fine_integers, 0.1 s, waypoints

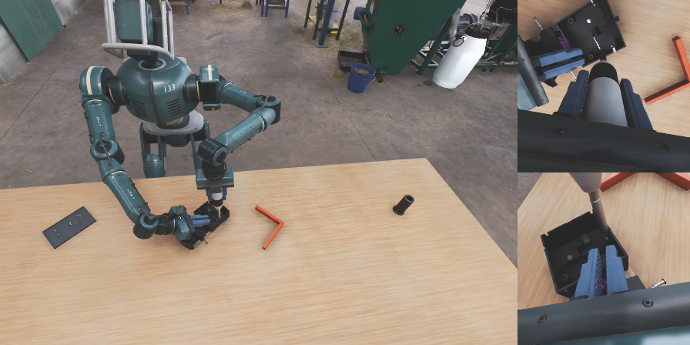R 538 159 68, -30 80 -52, 93 36 0, 8. L 521 209 184, 0 0 -100, 1 100 0, 37. Base. Camera 1007 230 863, -64 15 -75, 16 99 6
53772,15895,6752,-12483,-18197,-7009,783,52116,20923,18366,-93,-31394,32,3659,0,0,0

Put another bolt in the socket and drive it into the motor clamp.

53766,15892,6753,-12531,-18202,-6977,895,52123,20928,18370,-95,-31388,28,0,0,100,0
